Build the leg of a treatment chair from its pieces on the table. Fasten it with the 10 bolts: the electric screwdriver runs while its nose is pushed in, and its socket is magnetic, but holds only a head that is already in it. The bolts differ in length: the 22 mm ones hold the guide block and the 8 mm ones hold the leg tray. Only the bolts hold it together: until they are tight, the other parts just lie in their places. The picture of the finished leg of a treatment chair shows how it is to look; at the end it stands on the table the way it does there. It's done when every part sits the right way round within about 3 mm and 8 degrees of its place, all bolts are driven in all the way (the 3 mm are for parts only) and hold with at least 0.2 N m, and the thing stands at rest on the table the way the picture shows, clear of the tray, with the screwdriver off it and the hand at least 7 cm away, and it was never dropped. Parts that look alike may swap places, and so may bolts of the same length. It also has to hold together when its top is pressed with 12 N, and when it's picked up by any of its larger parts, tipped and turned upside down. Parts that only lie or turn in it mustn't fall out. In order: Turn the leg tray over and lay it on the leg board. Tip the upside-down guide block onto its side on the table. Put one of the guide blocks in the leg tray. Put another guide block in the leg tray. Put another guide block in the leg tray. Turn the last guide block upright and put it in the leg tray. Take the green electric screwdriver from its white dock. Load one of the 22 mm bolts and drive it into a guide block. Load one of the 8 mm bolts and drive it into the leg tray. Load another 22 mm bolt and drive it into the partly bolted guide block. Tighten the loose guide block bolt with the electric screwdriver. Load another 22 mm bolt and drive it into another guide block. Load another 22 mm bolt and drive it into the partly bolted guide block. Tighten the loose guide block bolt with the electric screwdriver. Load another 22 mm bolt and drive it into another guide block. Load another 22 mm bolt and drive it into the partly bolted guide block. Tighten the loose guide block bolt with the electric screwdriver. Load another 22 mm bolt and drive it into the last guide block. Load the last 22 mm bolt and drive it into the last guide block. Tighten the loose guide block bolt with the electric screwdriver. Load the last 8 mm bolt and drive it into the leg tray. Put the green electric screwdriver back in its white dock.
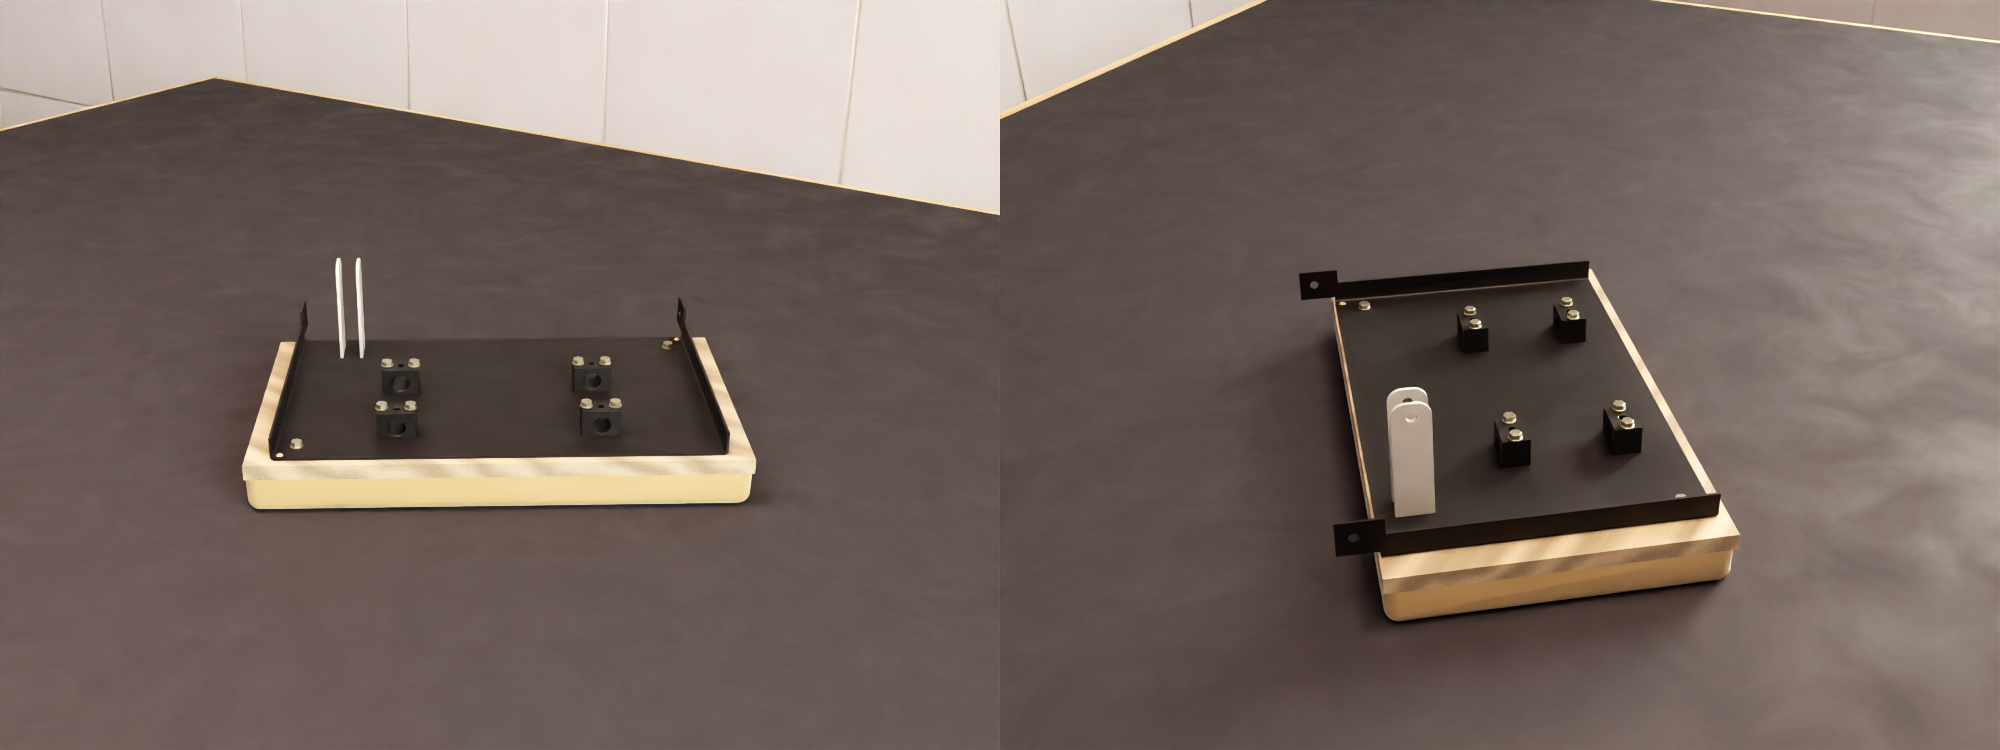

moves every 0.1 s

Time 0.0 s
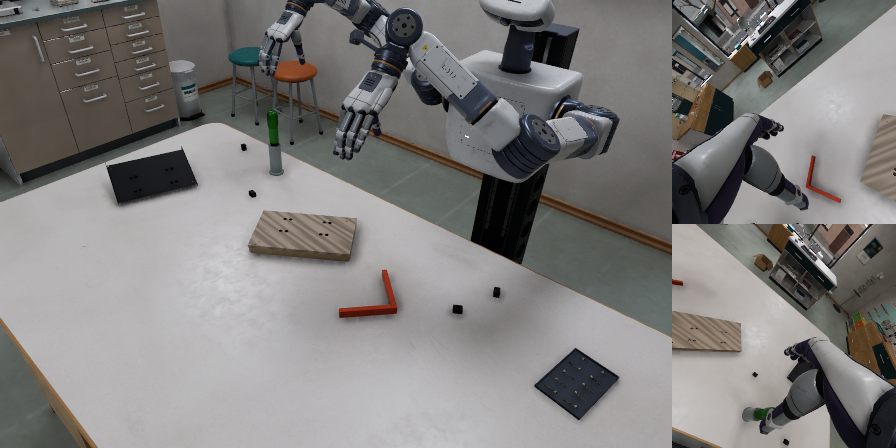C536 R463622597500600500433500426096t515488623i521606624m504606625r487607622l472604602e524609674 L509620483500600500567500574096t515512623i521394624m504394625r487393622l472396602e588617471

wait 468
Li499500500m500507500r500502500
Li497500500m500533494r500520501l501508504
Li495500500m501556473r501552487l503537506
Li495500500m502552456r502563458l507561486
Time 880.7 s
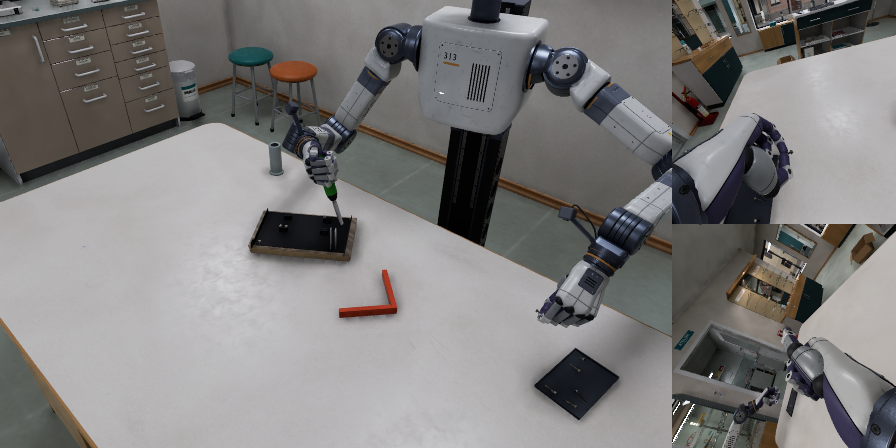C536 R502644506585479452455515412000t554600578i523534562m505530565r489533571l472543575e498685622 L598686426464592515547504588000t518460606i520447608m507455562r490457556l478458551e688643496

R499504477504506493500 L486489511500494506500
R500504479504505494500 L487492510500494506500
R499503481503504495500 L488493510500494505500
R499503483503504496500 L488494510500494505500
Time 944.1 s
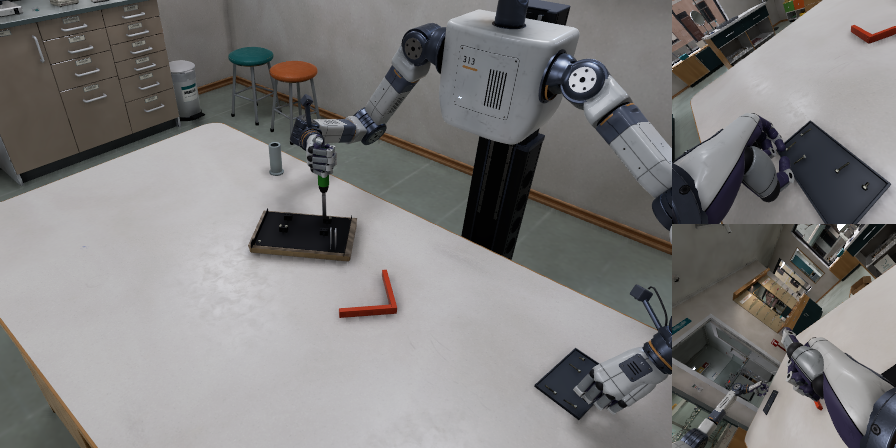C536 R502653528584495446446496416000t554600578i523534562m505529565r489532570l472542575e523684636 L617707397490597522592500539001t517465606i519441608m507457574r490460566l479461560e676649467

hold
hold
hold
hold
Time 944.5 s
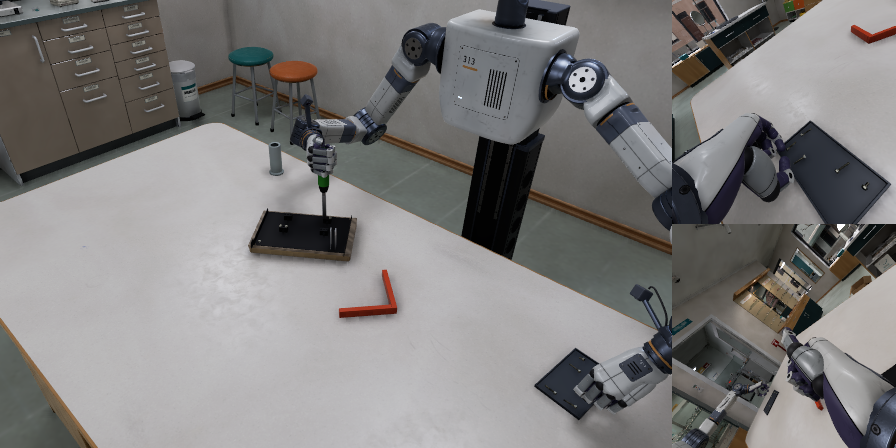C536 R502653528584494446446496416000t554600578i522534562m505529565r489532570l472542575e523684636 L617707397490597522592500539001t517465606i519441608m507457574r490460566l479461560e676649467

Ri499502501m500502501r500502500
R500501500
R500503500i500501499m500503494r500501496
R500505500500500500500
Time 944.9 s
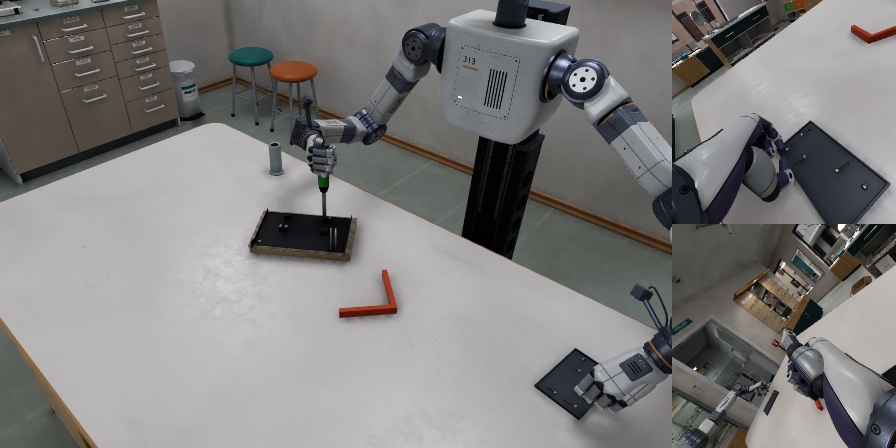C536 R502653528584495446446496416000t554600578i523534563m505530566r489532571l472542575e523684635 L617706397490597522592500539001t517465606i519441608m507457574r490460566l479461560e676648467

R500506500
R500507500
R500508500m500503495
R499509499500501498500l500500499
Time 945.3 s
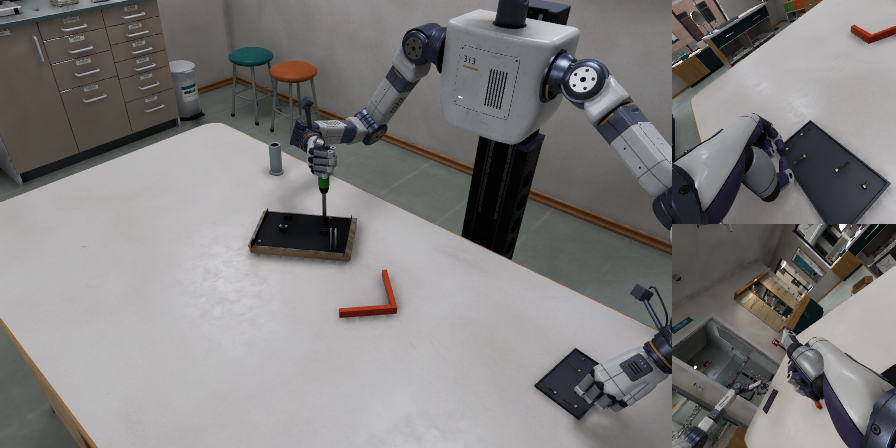C536 R502655528585495447447495416000t554600578i523534561m505529563r489531569l472541575e523684635 L617707397490597522592500539001t517465606i519441608m507457574r490460566l479461560e676649467

R499509499m500503496
Rr499501496
hold
hold
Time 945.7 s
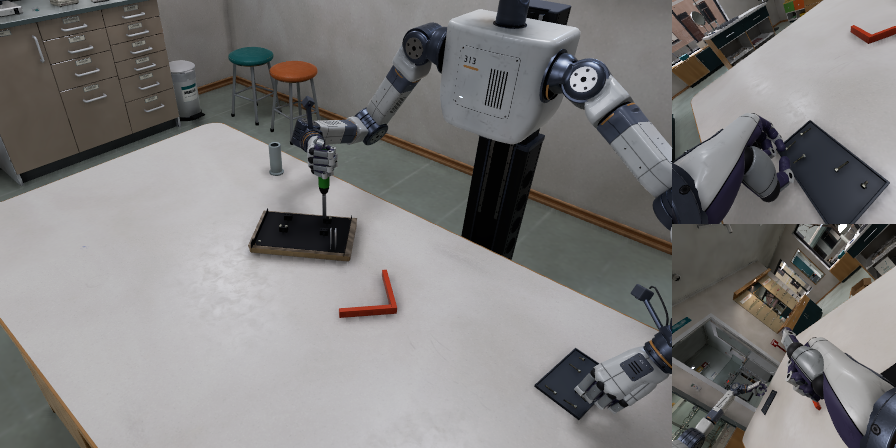C536 R502655528584496446446495416000t554600578i523534562m506529564r489532570l472542575e523685635 L617707397490597522592501539001t517465606i519441608m507457574r490460566l479461560e676649467

Rr500501496
hold
hold
hold
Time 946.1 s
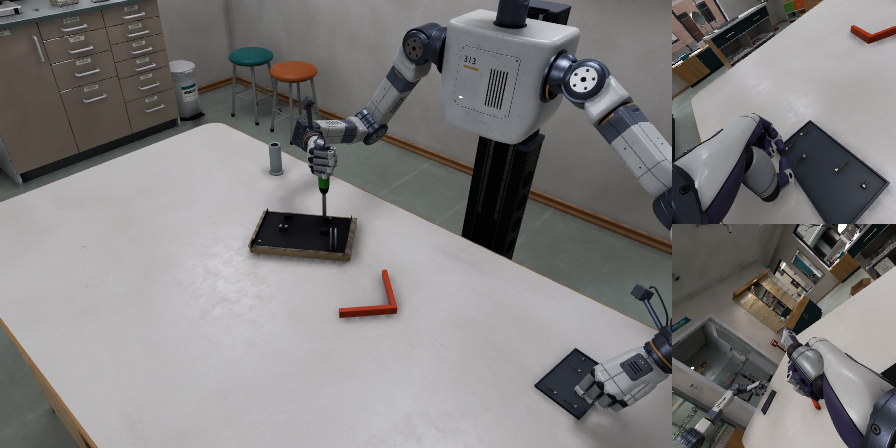C536 R502655528584496446446495416000t554600578i523534562m506529564r489532570l472542575e523685636 L617707398490597522592501539001t517465606i519441608m507457574r490460566l479461560e676649467

hold
hold
hold
R499504500500500497500
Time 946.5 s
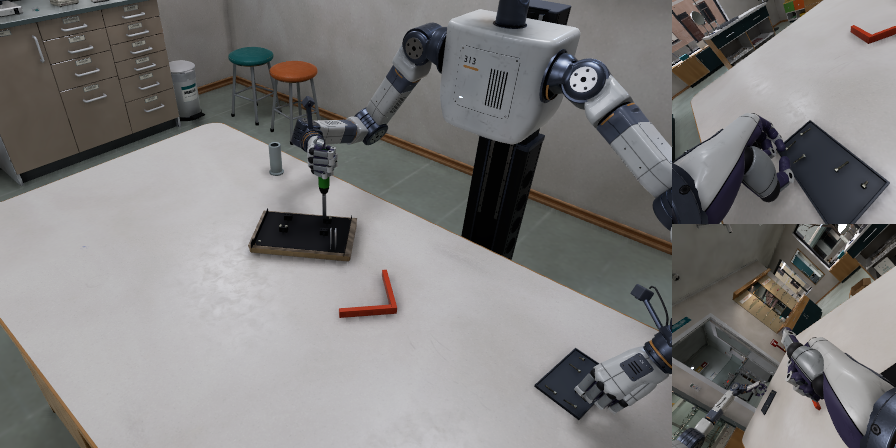C536 R502655528584496446446495416000t554600578i523534562m506529564r489532570l472542575e523685636 L617707397490597522592501539001t517465606i519441608m507457574r490460566l479461560e676649467

R499497500500500498500
R499492500500500499500
R499492500
R499491500
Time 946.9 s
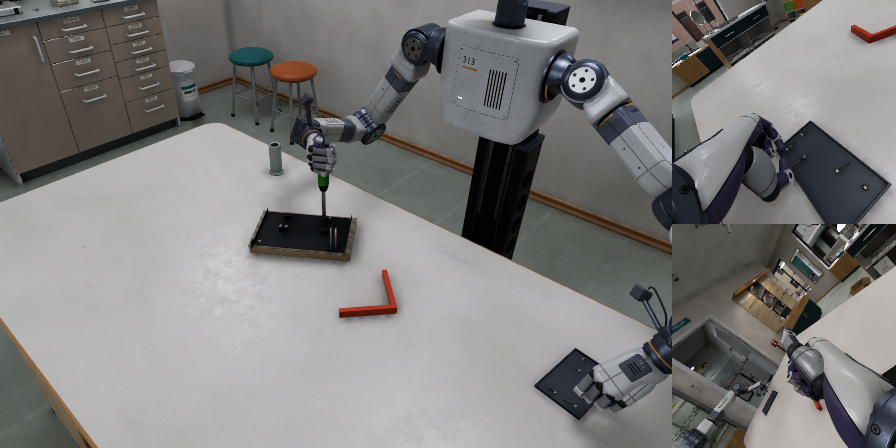C536 R502652527584496446446496416000t554600578i523534562m505529564r489531570l472542575e522684636 L616707397490597522592500539001t517465606i519441608m507457574r490460566l479461560e676649467

R500492500
R500489500
R500483500
R500482501
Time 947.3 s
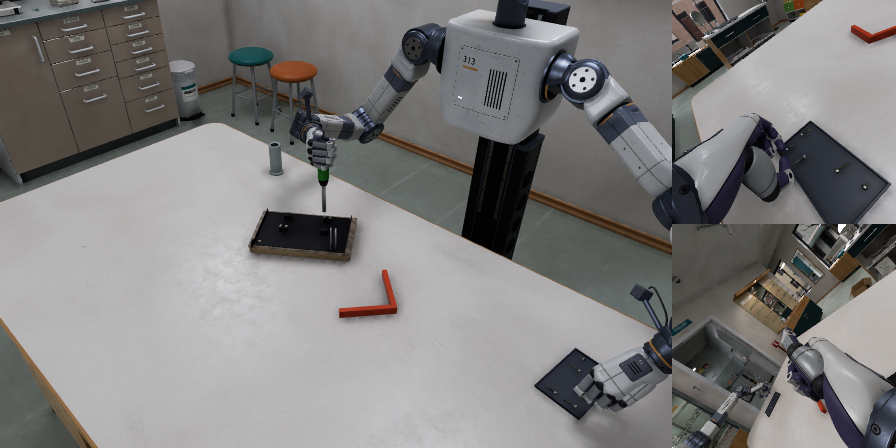C536 R502647527584495446446496416000t554600578i523534562m505529564r489531570l472542575e520683636 L617707397490597522592500539001t517465606i519441608m507457574r490460566l479461560e676649467

hold
hold
hold
hold
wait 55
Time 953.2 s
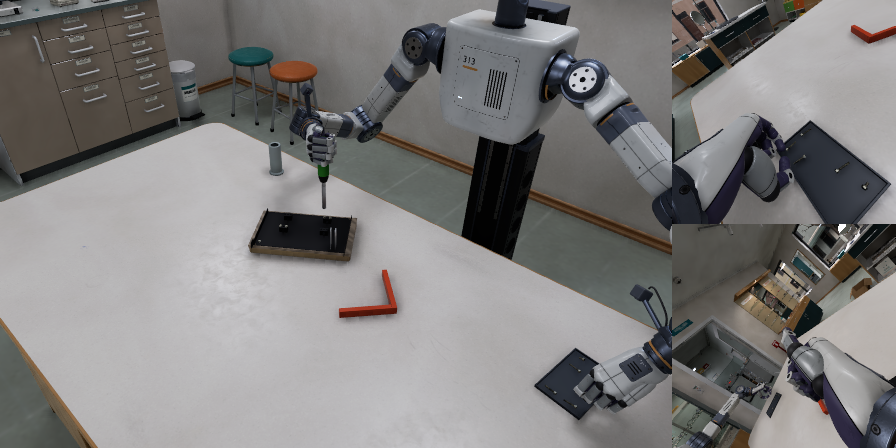C536 R502646528584495446446496416000t554600578i523534562m505529564r489531570l472542575e519682636 L617707397490597522592500539001t517465606i519441608m507457574r490460566l479461560e676649467

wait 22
L500501501
L500505502500502500500
L499509504500503500500
L498515507500505500500
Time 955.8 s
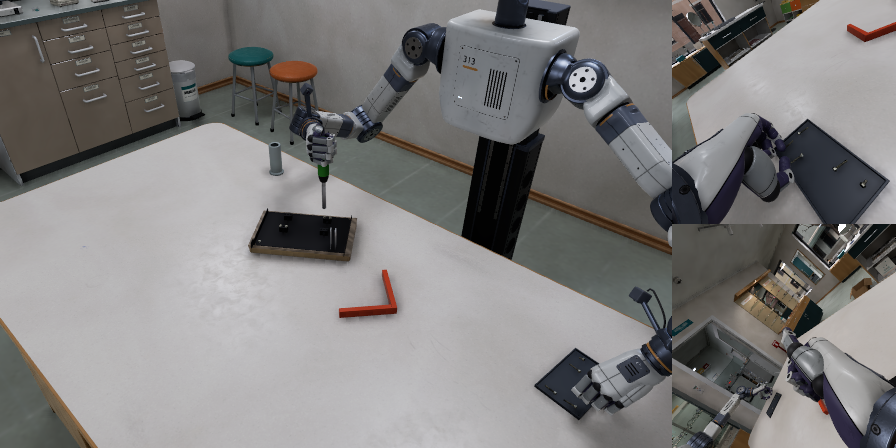C536 R502646528584495446446496416000t554600578i523534562m505529564r489531570l472542575e519682636 L616709398491597522593500536001t517465606i519441608m507457574r490460566l479461560e676649467

L497517508500505499500
L498515506500504499500
R500499500 L499511503500503500500
L500508501
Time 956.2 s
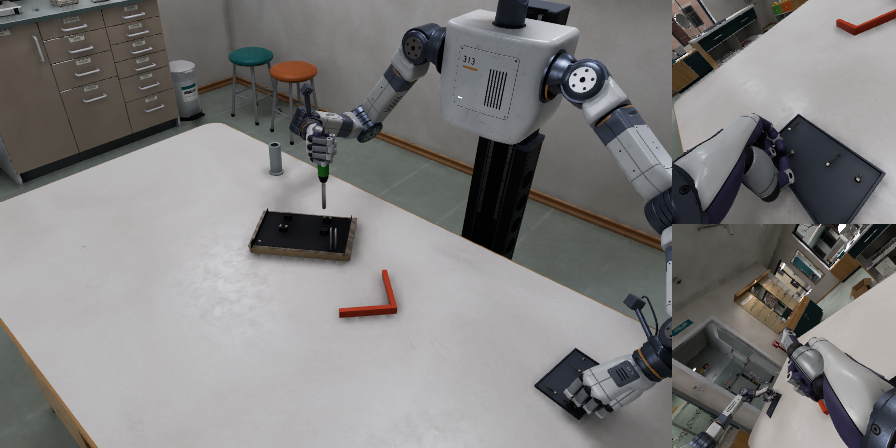C536 R502646528584495446446496416000t554600578i523534562m505529564r489531570l472542575e519682636 L616714400493597523595500531001t517465606i519441608m507457574r490460566l479461560e674652467

L499506501
L500504500
L500503500
hold
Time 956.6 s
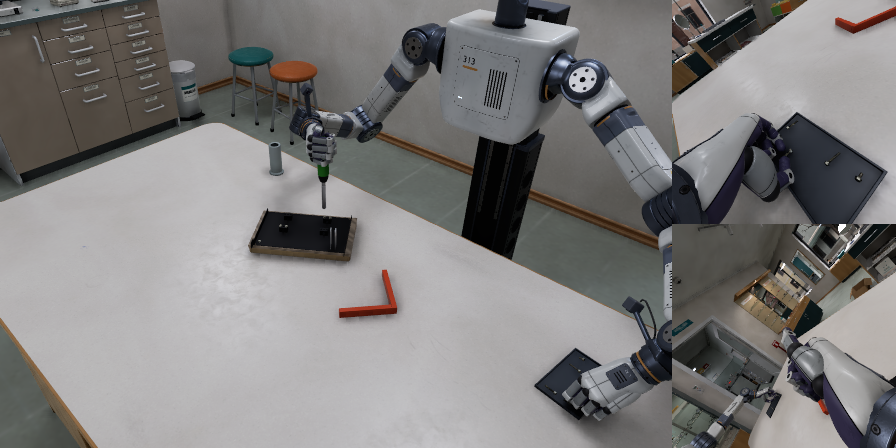C536 R502646528584495446446496416000t554600578i523534562m505529564r489531570l472542575e519682636 L616716401492597523595500531001t517465606i519441608m507457574r490460566l479461560e673653467

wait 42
L500501500
L500502500
L500503500t501498500i500502500
Lt500495500i500505500
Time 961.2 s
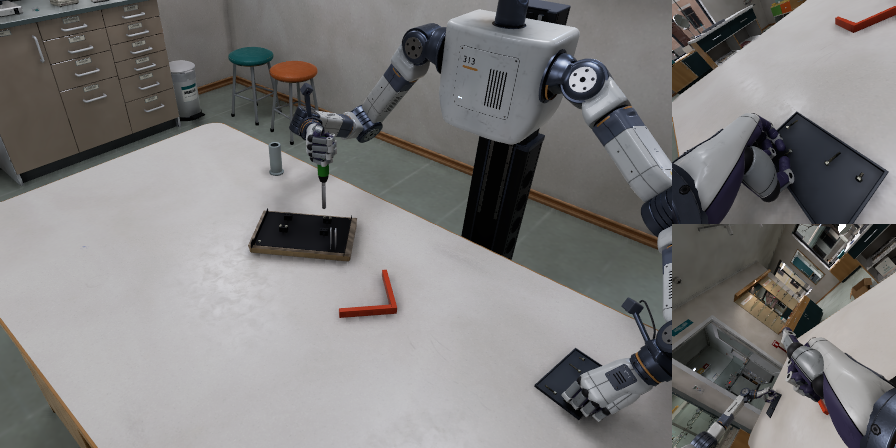C536 R502646528584495446446496416000t554600578i523534562m505529564r489531570l472542575e519682636 L616717400492597523595500531000t517464606i519441608m507457574r490460566l479461560e672653467

hold
Li501505500
Lt500498500i500504500
Lt500502500i500500501
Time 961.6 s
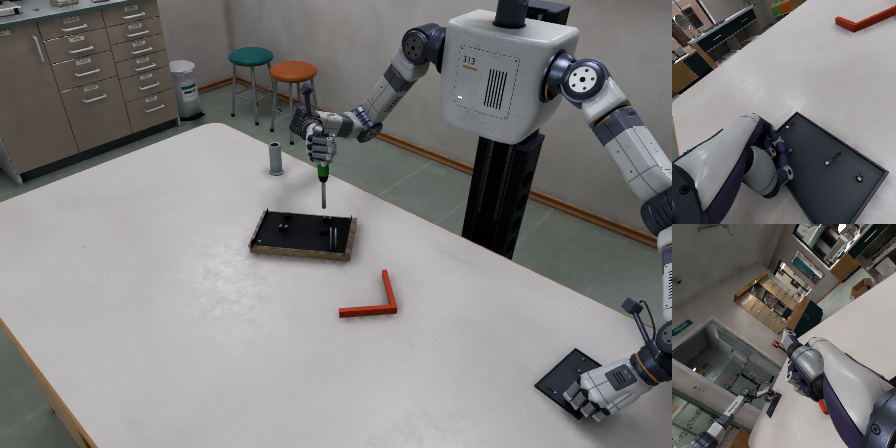C536 R502646528584495446446496416000t554600578i523534562m505529564r489531570l472542575e519682636 L615717400492597523595500531000t517460606i519447608m507457574r490460566l479461560e672653467

L501502501t500500499i500501499m499500499r500500499l500500499
Lt501498498i501502498m500500497r500500497l500500497
Li501504498
L500502500t501497499m500500497r500500497
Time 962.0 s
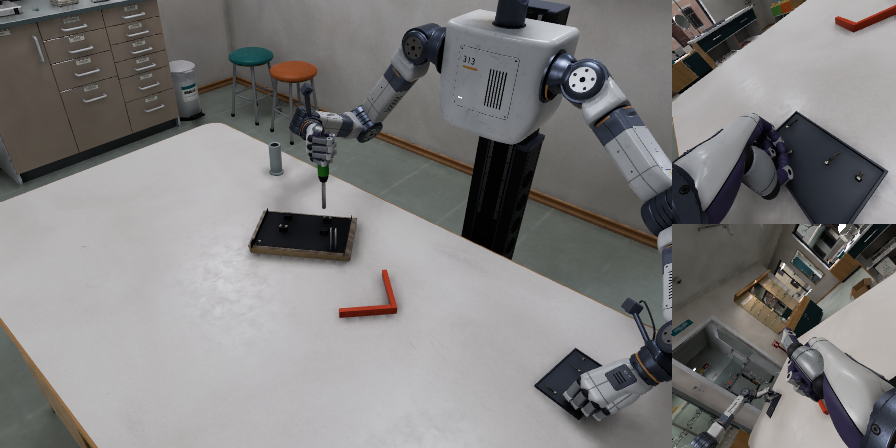C536 R502646528584495446446496416000t554600578i523534562m505529564r489531570l472542575e519682636 L616717401492597523595500531000t518460605i520447607m507457572r490460564l479461557e672653467

Lm500500497r500500497l501499498
Lt500496498i500504498m500500497l501499498
Lt500495498m500500497r500500497l501499498
Lm500500497r500500497l500500498
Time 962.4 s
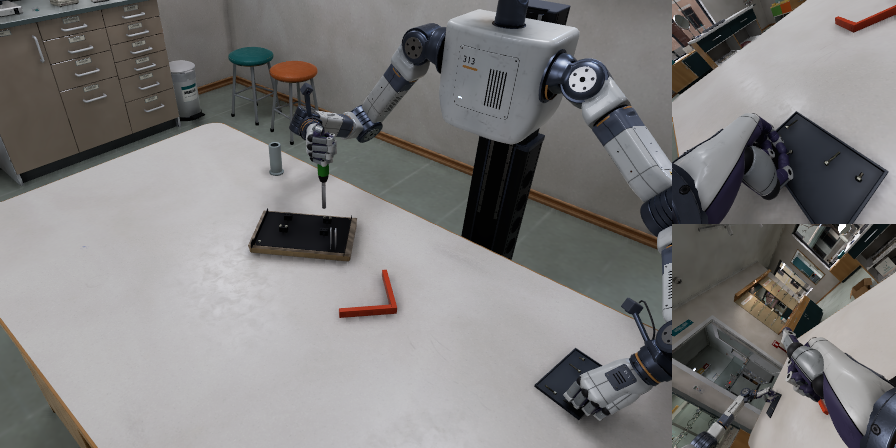C536 R502646528584495446446496416000t554600578i523534562m505529564r489531570l472542575e519682636 L616717401492597523595500531000t518461605i519448607m507457568r490460561l479460555e672653467

Lm500500497l500500498
Lm500500497r500499497l500500498
Lm500500497l500499498
Lm500499498
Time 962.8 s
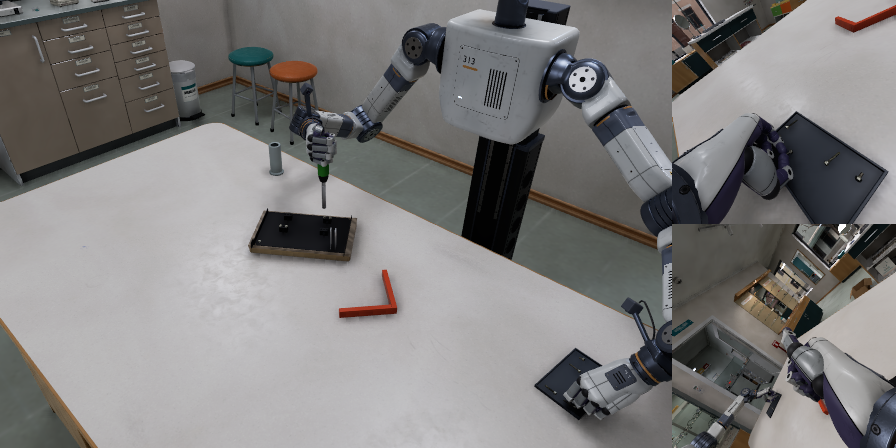C536 R502646528584495446446496416000t554600578i523534562m505529564r489531570l472542575e519682636 L616717401492597523595500531000t518461605i519448607m507457564r491459557l479459552e672653467

L500501500m500499498r499499499l500499499
L500498500t501496498m500499499l500499499
L500494500m500499499r499499499
L500488500r500498499
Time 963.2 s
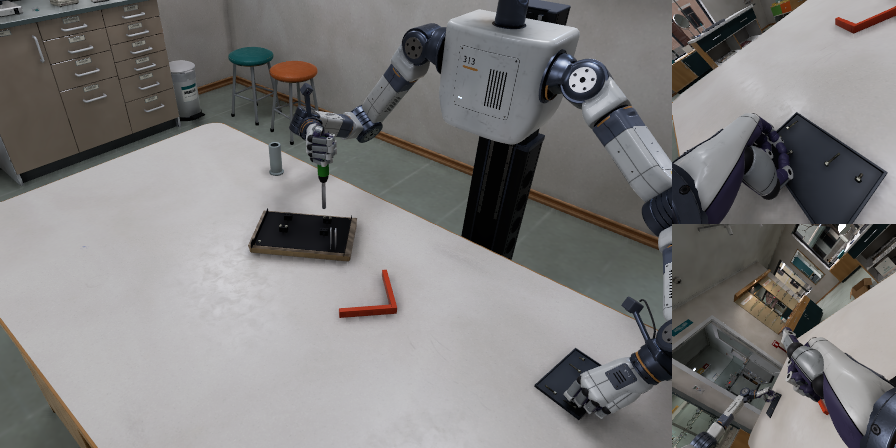C536 R502646528584495446446496416000t554600578i523534562m505529564r489531570l472542575e519682636 L615716401493597523595500531000t518460605i519448607m507455563r490458556l478458551e673653467

L501484500
L501487500
Lt500496498
hold
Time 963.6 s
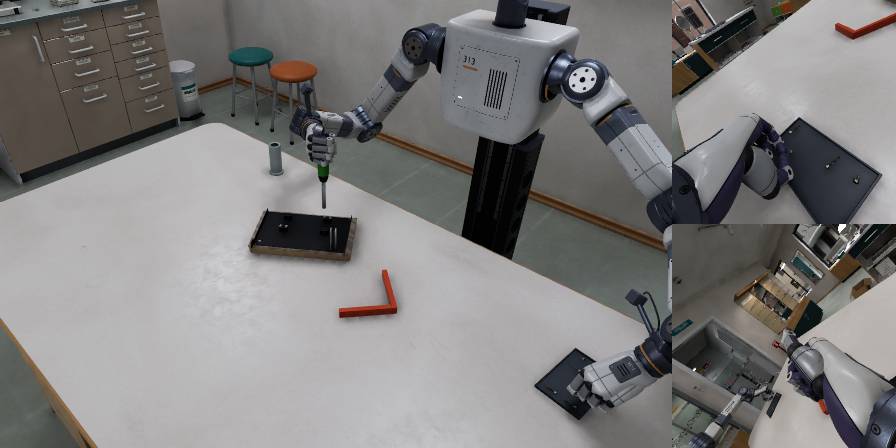C536 R502646528584495446446496416000t554600578i523534562m505529564r489531570l472542575e519682636 L616711401493597523595500531000t518460605i519448607m507455563r490457556l478458551e675651467

hold
hold
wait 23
Re494494506
Re484485516
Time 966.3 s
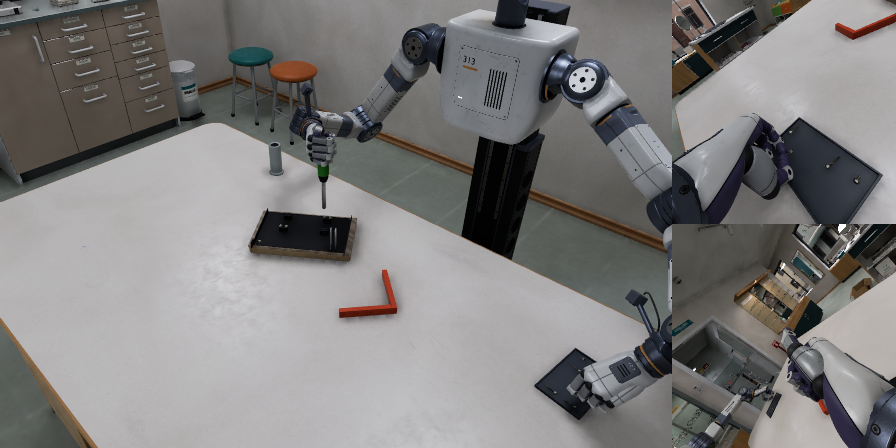C536 R502646528584495446445496416000t554600578i523534562m505529564r489531570l472542575e519682636 L616712401493597523595500531000t518460605i519448607m507455563r490457556l478458551e675651467

Re477476523
Re475472524
R500499500e476470521
Re477470519 L500500500
